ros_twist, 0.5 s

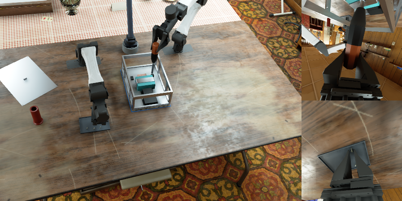R 481 -283 778, 0 -1 -100, 21 98 -1, 13. L 258 60 977, 62 -72 -33, 76 65 0, 34. Camera 1401 -410 2071, -58 25 -78, 29 95 9

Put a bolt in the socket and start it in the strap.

right_twist: {linear: {x: 0.000, y: 0.000, z: 0.000}, angular: {x: 0.00, y: 0.00, z: 0.00}}
right_gripper: {position: 0.013}
left_twist: {linear: {x: 0.000, y: 0.000, z: -0.012}, angular: {x: -0.01, y: 0.00, z: 0.00}}
left_gripper: {position: 0.024}
